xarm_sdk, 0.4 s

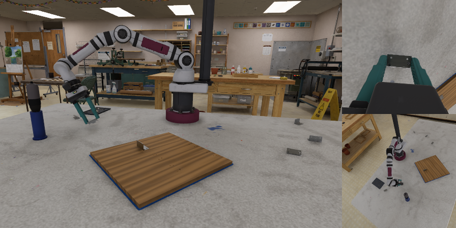R 239 -361 40, 0 46 -89, -25 86 45, 41. Camera 1015 151 295, -95 -20 -26, -21 98 2
arm.set_servo_cartesian([239.3, -360.7, 40.5, 153.3, 6.8, -167.3])
arm.set_gripper_position(433)

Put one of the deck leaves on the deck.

arm.set_servo_cartesian([247.1, -347.2, 40.3, 153.5, 37.4, -164.0])
arm.set_gripper_position(391)
